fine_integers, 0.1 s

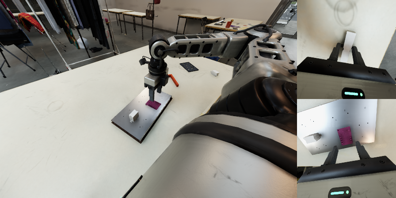R 323 -313 107, 0 -1 -100, 22 -98 1, 55. L 415 436 19, -1 -2 -100, 28 96 -2, 37. Base. Head -43 46. Camera 99 -55 429, 51 -48 -72, -69 -73 0
32276,-31262,10702,31127,3463,17,5549,41502,43621,1861,-4361,-31076,259,3707,0,0,0,-7555,8038

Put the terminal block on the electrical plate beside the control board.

32278,-31261,10709,31131,3465,20,5549,41492,43626,1890,-4354,-31078,255,0,2,0,0,-7543,8036
